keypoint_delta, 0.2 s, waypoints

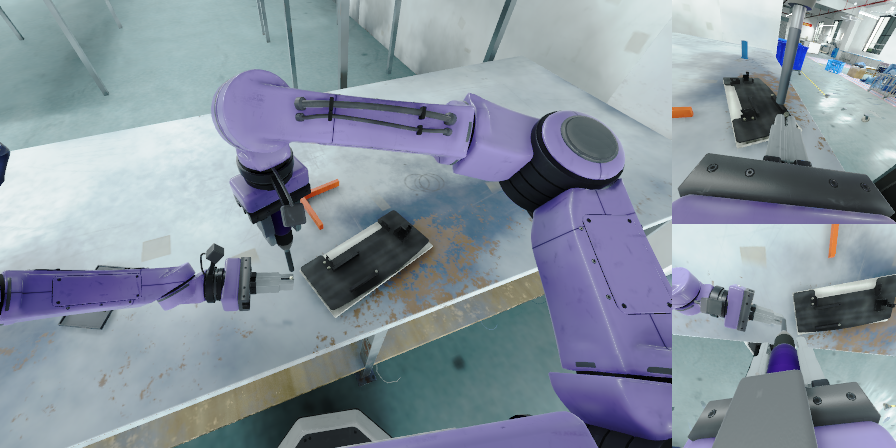R -89 385 295, -1 100 2, 79 -1 61, 37. L -99 552 284, 98 18 13, 13 0 -99, 2. Base. Camera 636, 0 78 62, 100 0 0

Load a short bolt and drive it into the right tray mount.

R499505490528500522471501478 L500500500501500495500500504 B500500500
